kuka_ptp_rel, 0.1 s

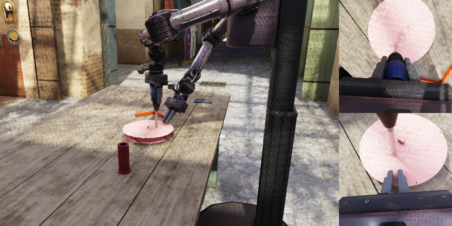R joints 47 36 -108 93 1 -16 -124, 402 20 813, 34 62 -71, 87 -49 0, 10. L joints 67 27 -87 93 -83 -21 30, 434 78 932, 0 0 -100, 82 -57 1, 37. Torso joints 857. Base. Camera 35 1320 1273, 25 -92 -30, -96 -26 1

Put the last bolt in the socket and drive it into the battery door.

R: PTP_REL {A1 0.03, A2 0.01, A3 0.01, A4 0.05, A5 -0.04, A6 -0.03, A7 0.02}
R: GRIP(9.8)
L: PTP_REL {A1 0.44, A2 0.07, A3 -0.04, A4 0.45, A5 -0.29, A6 0.35, A7 0.47}
L: GRIP(0.1)
